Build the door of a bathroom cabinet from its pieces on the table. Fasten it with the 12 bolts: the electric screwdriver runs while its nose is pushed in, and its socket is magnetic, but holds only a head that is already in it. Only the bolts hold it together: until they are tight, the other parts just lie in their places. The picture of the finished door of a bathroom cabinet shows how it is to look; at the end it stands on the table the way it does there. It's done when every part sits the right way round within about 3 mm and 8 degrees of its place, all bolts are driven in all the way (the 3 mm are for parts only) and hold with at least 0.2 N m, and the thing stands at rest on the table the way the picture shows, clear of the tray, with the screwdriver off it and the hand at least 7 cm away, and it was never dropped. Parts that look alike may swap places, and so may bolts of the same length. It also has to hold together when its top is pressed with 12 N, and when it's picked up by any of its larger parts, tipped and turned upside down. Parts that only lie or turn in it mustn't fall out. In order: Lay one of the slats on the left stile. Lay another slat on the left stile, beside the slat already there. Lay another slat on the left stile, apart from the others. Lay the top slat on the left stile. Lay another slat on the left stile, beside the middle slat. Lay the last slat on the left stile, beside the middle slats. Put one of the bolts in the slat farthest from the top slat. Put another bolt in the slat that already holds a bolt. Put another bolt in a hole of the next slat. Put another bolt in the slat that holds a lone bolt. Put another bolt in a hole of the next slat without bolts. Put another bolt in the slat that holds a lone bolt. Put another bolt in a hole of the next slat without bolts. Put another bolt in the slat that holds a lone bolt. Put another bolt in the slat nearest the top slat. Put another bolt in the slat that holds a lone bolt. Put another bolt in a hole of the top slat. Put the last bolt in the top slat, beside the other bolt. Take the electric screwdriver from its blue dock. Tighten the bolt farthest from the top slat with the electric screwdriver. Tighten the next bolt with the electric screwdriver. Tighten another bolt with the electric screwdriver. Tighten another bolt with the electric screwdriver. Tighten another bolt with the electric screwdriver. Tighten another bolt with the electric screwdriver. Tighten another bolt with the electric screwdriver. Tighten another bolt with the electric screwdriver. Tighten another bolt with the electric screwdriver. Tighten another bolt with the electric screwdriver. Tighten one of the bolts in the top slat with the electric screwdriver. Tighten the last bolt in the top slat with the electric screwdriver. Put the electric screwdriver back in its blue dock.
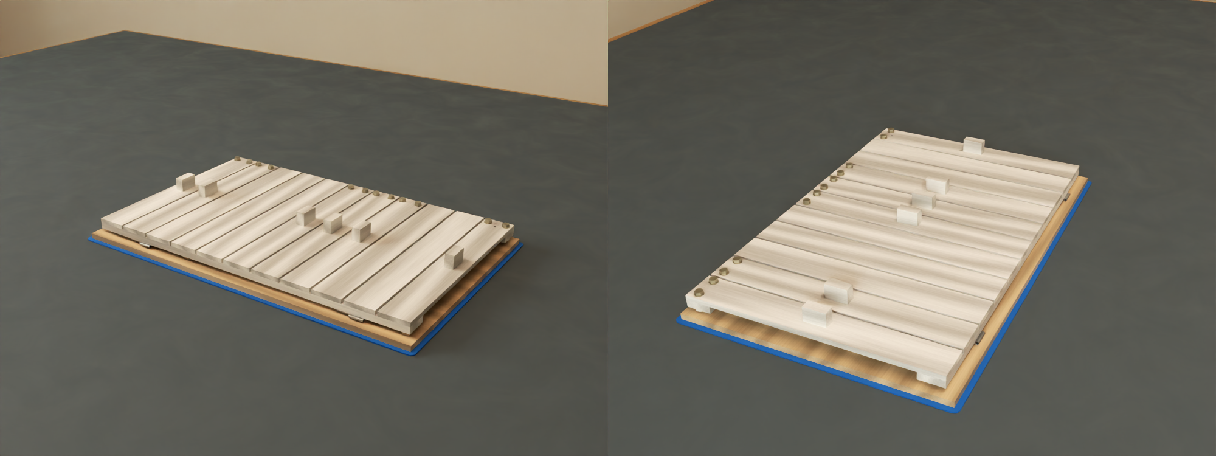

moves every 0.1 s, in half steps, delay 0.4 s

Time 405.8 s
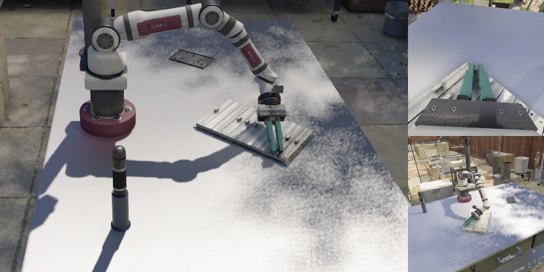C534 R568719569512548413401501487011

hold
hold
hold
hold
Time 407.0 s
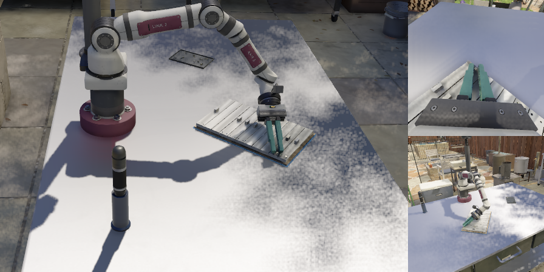C534 R568719569512548413401501487011

hold
hold
hold
hold
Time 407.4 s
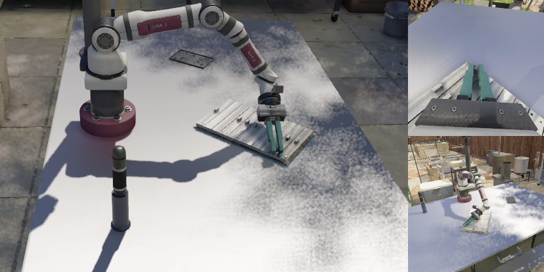C534 R568719569512548413401501487011

hold
hold
hold
hold
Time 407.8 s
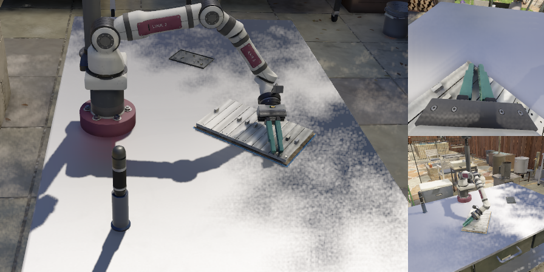C534 R568719569512548413401501487011

hold
hold
hold
hold
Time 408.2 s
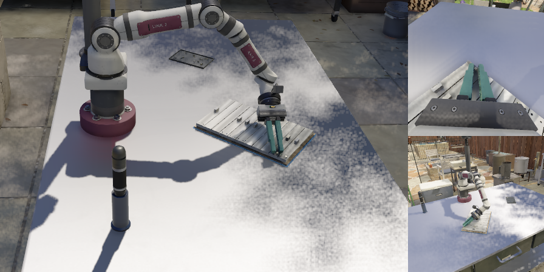C534 R568719569512548413401501487011

hold
hold
hold
hold
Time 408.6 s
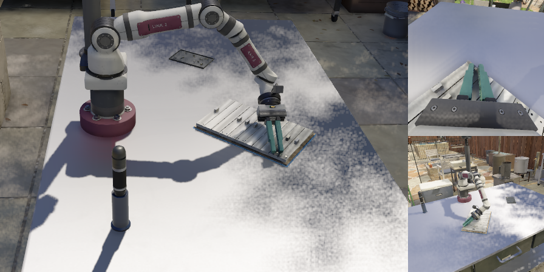C534 R568719569512548413401501487011

hold
hold
hold
hold
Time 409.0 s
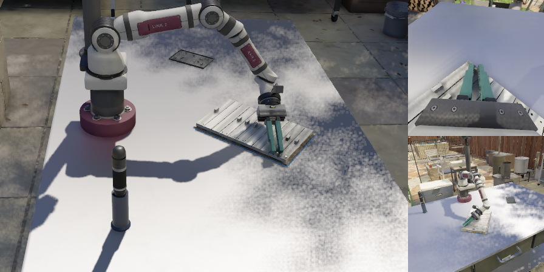C534 R568719569512548413401501487011

hold
hold
hold
hold
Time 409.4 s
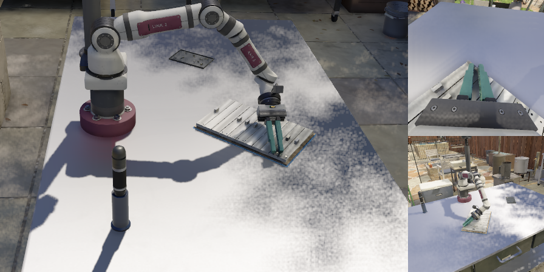C534 R568719569512548413401501487011

hold
hold
hold
hold
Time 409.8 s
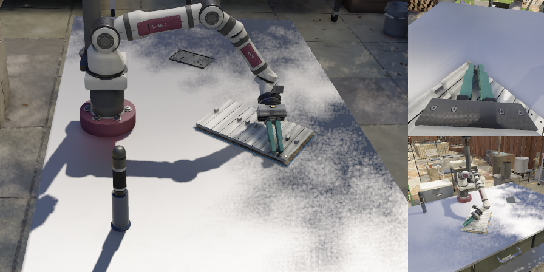C534 R568719569512548413401501487011

hold
hold
hold
hold
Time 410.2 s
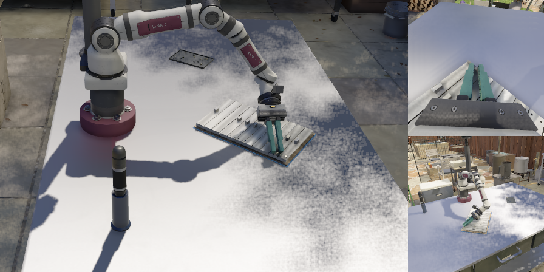C534 R568719569512548413401501487011

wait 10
R500494503
R499482506
R497466515501500502500
R493448529501498504500
R483450548503496513500
R468472571506490523500
R457492586507486530500
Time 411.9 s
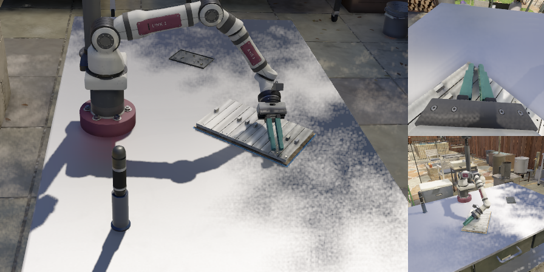C534 R568715571512549413401501487011

R452500592508486532500
R450502593510484534500
R452502592511482535500
R453502594513482534500
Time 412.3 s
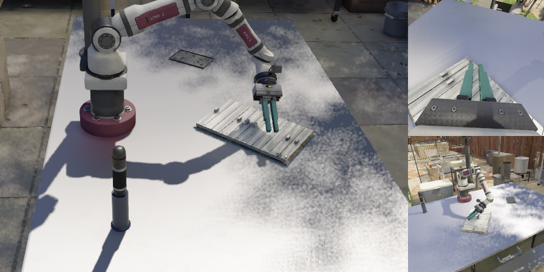C534 R562709585511553416403487479011

R452504595511482532500
R450504596513482531500
R451506598513480531500
R453506597514480530500
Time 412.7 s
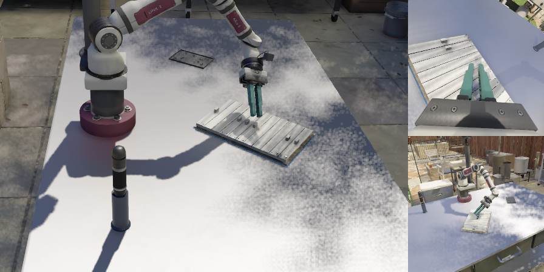C534 R552709605508561421412467465011

R451504598516478528500
R450502599517478530500
R453504597517478527500
R453504597519478526500
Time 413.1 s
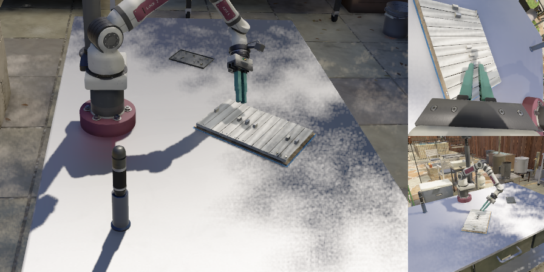C534 R541710625505569428427453450011

R452506595519478526500
R452506595519478526500
R453504594522478526500
R455504592523476525500
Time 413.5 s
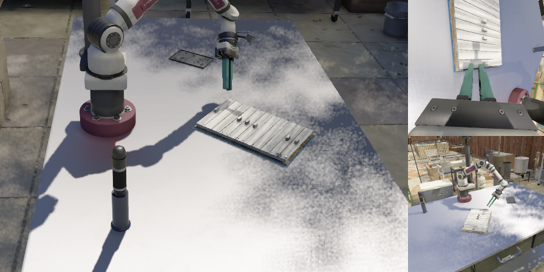C534 R529710648502578438450447432011

R453504594522476523500
R452502595522476523500
R450502593524476522500
R451502591524478522500
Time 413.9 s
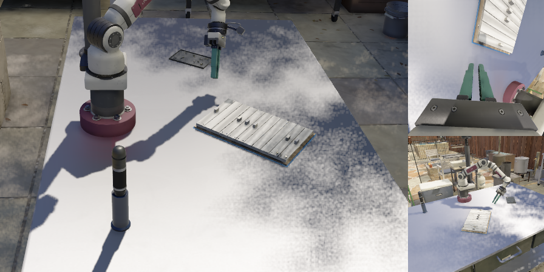C534 R520711666497585448469450419011

R452502589524478522500
R453504591525476521500
R454504588527476519500
R454502588527476519500
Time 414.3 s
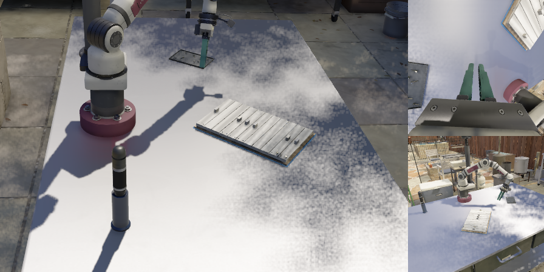C534 R510711685491591460492459409011

R455502587527476517500
R457504586527476517500
R457506586527476517500
R462516576526480515500
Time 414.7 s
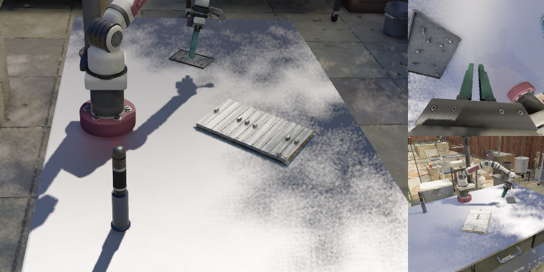C534 R499712704483595474513476404011

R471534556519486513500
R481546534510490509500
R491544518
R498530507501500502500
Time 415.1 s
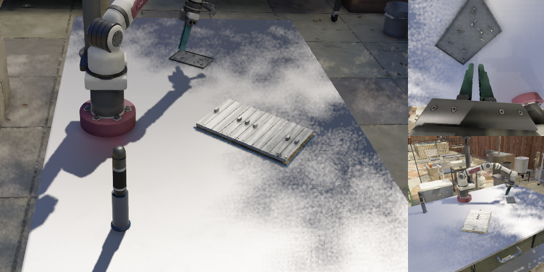C534 R490713720476596487531495405011

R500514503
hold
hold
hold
